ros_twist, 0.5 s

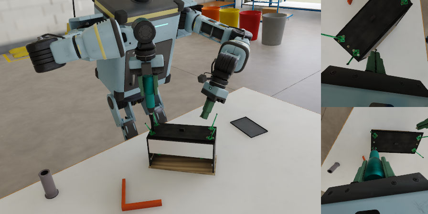R 422 -228 318, 2 -2 -100, 57 82 0, 36. L 500 -37 176, -5 -47 -88, -94 32 -12, 2. Base. Camera 1143 -685 716, -72 50 -48, 60 80 -7

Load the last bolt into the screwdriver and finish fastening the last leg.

right_twist: {linear: {x: -0.002, y: -0.002, z: 0.001}, angular: {x: 0.00, y: 0.00, z: 0.00}}
right_gripper: {position: 0.000}
left_twist: {linear: {x: -0.009, y: -0.135, z: 0.096}, angular: {x: -0.38, y: 0.30, z: 0.37}}
left_gripper: {position: 0.000}
cmd_vel: {linear: {x: 0.000, y: 0.000}, angular: {z: 0.000}}
